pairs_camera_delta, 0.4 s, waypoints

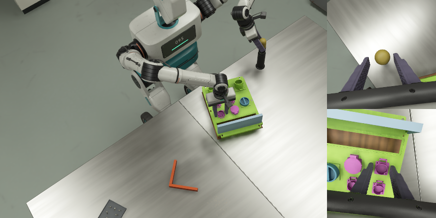R 280 18 1847, 14 52 85, -97 25 0, 43. L 479 -321 1868, 54 40 74, 9 85 -52, 62. Base. Camera 1663, -14 -52 -85

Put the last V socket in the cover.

R: position x=-3 y=-10 z=-17 rotation rx=-0.8 ry=+0.2 rz=+0.1 grip=+1 | L: position x=+0 y=+1 z=+0 | base forward=+0 left=+0 turn_left=+0.0
